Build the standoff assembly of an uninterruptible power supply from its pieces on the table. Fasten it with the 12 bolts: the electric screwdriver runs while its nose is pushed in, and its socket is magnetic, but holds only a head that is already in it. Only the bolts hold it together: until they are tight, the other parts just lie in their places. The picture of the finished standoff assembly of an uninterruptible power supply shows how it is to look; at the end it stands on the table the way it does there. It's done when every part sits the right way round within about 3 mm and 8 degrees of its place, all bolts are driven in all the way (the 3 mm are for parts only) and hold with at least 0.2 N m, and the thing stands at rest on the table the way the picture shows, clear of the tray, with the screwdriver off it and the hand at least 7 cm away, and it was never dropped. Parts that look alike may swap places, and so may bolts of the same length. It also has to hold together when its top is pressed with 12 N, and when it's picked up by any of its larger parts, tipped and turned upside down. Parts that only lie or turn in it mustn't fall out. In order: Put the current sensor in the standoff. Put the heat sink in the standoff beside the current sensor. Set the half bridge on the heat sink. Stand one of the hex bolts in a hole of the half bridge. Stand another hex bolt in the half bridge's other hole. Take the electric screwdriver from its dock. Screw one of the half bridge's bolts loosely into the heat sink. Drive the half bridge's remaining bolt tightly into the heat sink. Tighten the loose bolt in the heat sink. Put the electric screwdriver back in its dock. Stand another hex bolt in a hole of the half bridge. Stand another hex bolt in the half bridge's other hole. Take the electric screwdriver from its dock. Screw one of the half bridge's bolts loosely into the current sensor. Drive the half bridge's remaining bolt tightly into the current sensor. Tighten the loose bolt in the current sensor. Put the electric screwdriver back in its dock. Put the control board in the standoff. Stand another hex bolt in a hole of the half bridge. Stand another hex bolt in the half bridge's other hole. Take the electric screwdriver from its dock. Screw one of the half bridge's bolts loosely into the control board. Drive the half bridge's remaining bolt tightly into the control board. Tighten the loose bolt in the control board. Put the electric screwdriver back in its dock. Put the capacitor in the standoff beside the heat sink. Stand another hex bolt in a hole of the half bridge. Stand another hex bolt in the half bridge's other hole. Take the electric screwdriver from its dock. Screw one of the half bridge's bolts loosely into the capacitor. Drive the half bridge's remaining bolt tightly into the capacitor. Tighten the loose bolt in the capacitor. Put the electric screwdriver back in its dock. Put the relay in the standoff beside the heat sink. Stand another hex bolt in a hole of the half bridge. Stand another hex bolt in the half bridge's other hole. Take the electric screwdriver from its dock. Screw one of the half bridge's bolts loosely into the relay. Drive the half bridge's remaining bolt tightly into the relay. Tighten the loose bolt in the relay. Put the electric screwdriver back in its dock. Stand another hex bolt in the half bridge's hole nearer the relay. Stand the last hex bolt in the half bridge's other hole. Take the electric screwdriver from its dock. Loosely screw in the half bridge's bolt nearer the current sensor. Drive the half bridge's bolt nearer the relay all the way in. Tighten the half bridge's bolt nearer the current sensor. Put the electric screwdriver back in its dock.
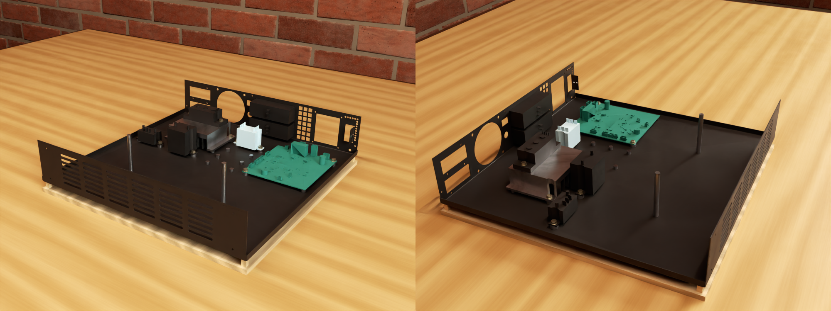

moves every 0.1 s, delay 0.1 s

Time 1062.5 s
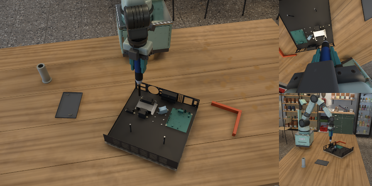C550 R497664422500600501408500540032e487545476

R502503500
R502503500
R503503500
R503503500
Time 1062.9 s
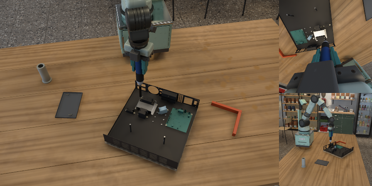C550 R498665422500600501408500540032e487545474

R502502500
R501502499
R501501499
R501501500
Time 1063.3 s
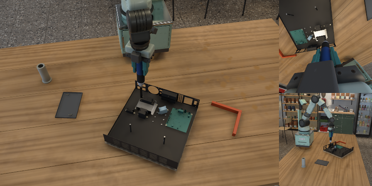C550 R499667422500600502408500540032e487546473

hold
R501500500
R501500499
R500501499
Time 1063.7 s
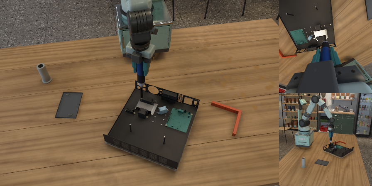C550 R499667422500600502408500540032e488546473

hold
R500499500
hold
hold
hold
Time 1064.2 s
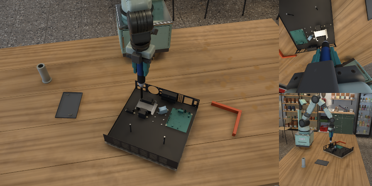C550 R499667422500600502408500540032e488547472

hold
hold
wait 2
R500500500
R499501501500495500500
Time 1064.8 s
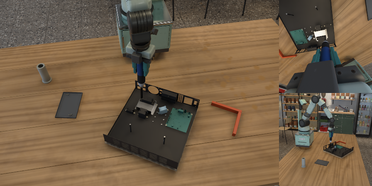C550 R499667422500600502408500540032e488547472

R498501501499483500500
R498501502500473501500
R499501502500470501500
R501501502500470501500
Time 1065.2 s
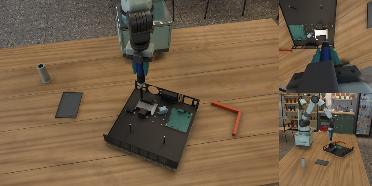C550 R499667422500600501402500518032e486547473

R502501500500470501500
R502501499500469501500
R501499497500471500500
R500499497500471500500
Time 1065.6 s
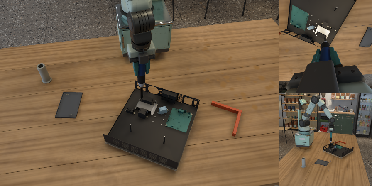C550 R500668422499600501404499471032e483547472

R499499497500471500500
R498499498499471499500
R497499499499470499500
R497499500498470500500e488502502
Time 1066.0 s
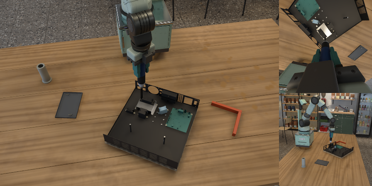C550 R499668421500600502426501433032e479549471

R498499501498471501500
R499499501499470501500
R500499500499470501500
R501499500499476501500
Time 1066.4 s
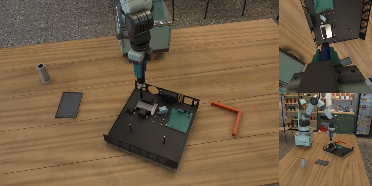C550 R499668422500600501464501407032e474550471

R501499499499488501500
hold
hold
hold
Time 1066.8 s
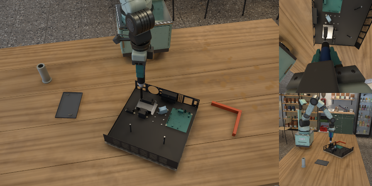C550 R499668422499600501486501401032e472550471

hold
hold
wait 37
R500496500
R499493500
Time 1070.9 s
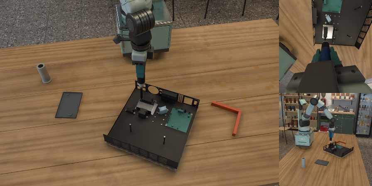C550 R499668422499600501485501401032e472550471

R500492500
R500493500
R498493501
R497493502
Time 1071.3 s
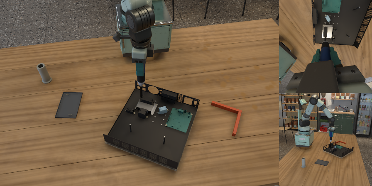C550 R499665421499600500485500401032e473549473

R497493501
R498491501500501500500
R500485500500503500500
R503481499500507500500
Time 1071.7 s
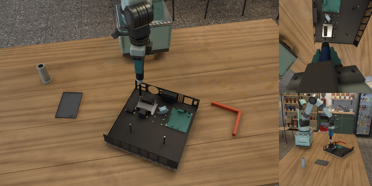C550 R498663422499600500485500401032e473547476

R507483497500518500500
R510487496500528500500
R511493495500532500500
R512497494500533500500
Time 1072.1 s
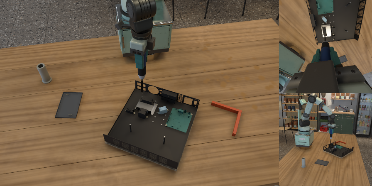C550 R501655421499600500460500409032e477545479

R512500495500534500500
R512502495500533500500
R512504495500533500500e508503492
R512505495500534500500
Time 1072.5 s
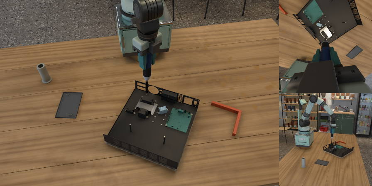C550 R506655419499600501420500440032e483545477

R511506495500534500500
R512507495500533500500
R512509495500534500500
R512512495500533500500
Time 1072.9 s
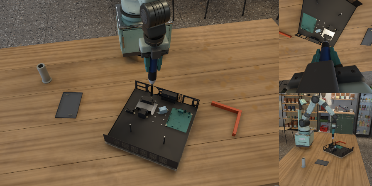C550 R511659416499600501401499487032e487546473

R510514496500530500500
R509514496499525500500
R506515498500517500500
R503513499500509500500
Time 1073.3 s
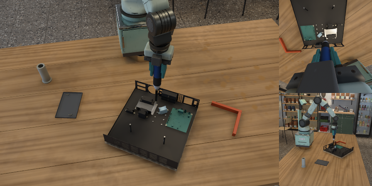C550 R516665415499600501405499532032e493549468

R501508500
hold
hold
hold
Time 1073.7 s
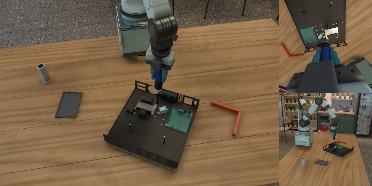C550 R517669414499600501408499540032e494551465

hold
hold
hold
hold
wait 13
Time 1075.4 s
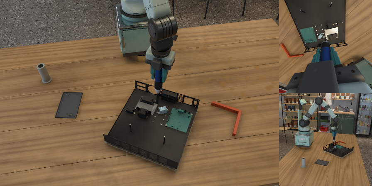C550 R516669414499600501408499540032e494551465

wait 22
R500495500
R500487500
R500483495
R502485486
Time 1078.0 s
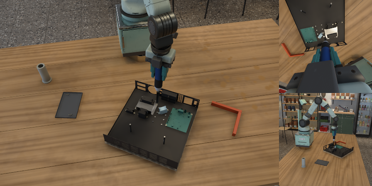C550 R516665414499600501408499540032e494550467

R503493483
R502502486
R501506491
hold
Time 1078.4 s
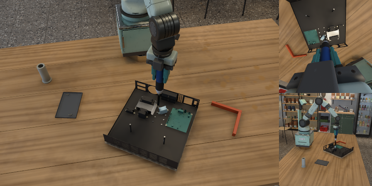C550 R517664408499600501408499540032e494551465

R500500499
hold
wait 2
R500500500
R500502500
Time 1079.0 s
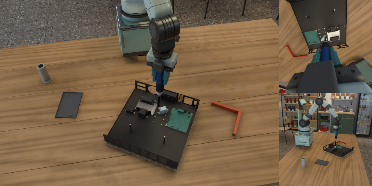C550 R517665407500600501408499540032e494552464

R500504500
R500504500
R500505500
R500505500
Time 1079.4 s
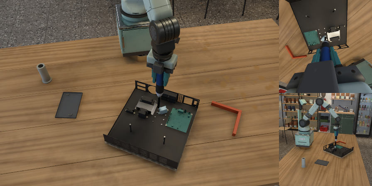C550 R517666407500600501408499540032e494553463

R500505501
R500504501
R500504500
R500504499
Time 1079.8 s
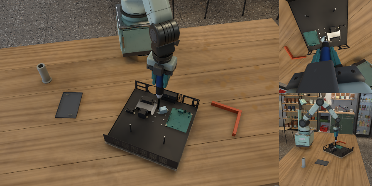C550 R517669408499600501408499540032e495554461

R500504500
R500504500
R500504500
R500504500
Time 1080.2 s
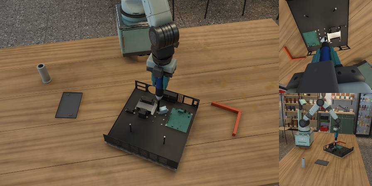C550 R517671407499600501408499540032e495555460

R500504500
R501502500
hold
R502498500
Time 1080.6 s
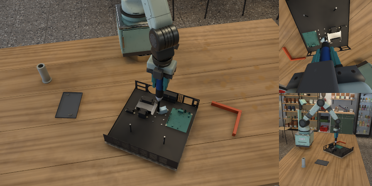C550 R518673407499600501408499539032e495556459

Re497500499
R502499501
hold
R501499500
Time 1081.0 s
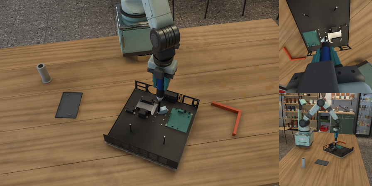C550 R518673408499600501408499539032e495556459

R501499500
R502499500
hold
hold
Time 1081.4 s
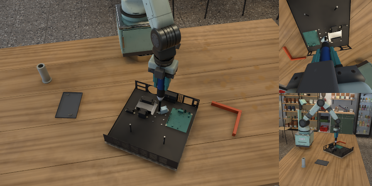C550 R519673408499600501408499539032e495556459

R500499501
hold
R500499502
R500499502
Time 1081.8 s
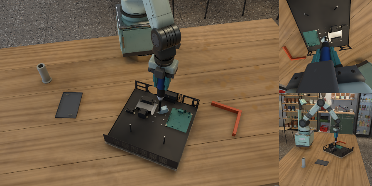C550 R519673408499600501408499540032e495556459

R500499502
R499499502
R499499502
R499499502
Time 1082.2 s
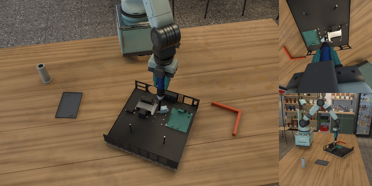C550 R519673409499600501408499540032e495555459

R500499503
hold
R500499502
R500499502
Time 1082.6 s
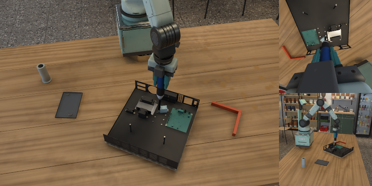C550 R519673410499600501408499540032e495555460

R500499502
R500499502
R500499502
R500499502
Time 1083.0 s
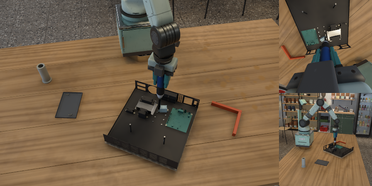C550 R519673411499600501408499540032e495554460

R500499502
R500499502
R500499502
R501499502
